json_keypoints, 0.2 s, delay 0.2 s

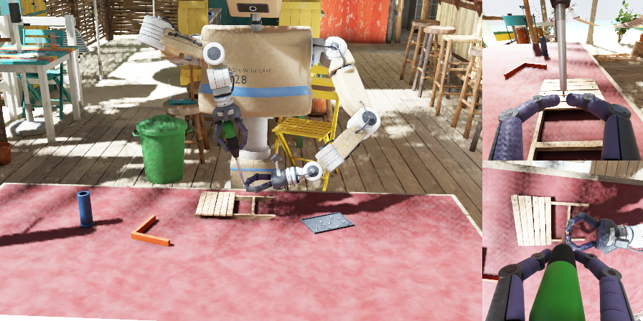R 347 -59 237, 0 20 -98, 0 98 20, 28, tips 0 -23 146, 0 22 146. L 350 -23 97, 1 -97 -24, -100 -1 0, 7, tips 0 13 130, 0 -11 130. Base. Camera 1936 50 828, -93 -5 -37, -5 100 0
{"right": {"points": [346.5, -83.0, 354.7, 346.7, -83.0, 232.3, 346.8, -35.9, 241.7], "thumb": [0.0, -22.7, 145.7], "index": [0.0, 21.9, 146.4]}, "left": {"points": [348.6, 93.0, 126.7, 336.0, -23.5, 97.5, 363.0, -23.3, 97.5], "thumb": [0.0, 12.5, 130.3], "index": [0.0, -11.1, 130.5]}, "base": [0.0, 0.0, 0.000]}

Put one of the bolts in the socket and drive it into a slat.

{"right": {"points": [310.0, -129.7, 353.6, 310.2, -135.2, 232.6, 310.3, -102.4, 235.6], "thumb": [0.0, 4.3, 133.9], "index": [0.0, -18.8, 121.6]}, "left": {"points": [345.2, 116.0, 125.9, 329.9, 0.9, 91.7, 362.1, 1.1, 91.7], "thumb": [0.0, 14.9, 130.3], "index": [0.0, -14.5, 130.6]}, "base": [0.0, 0.2, 0.000]}
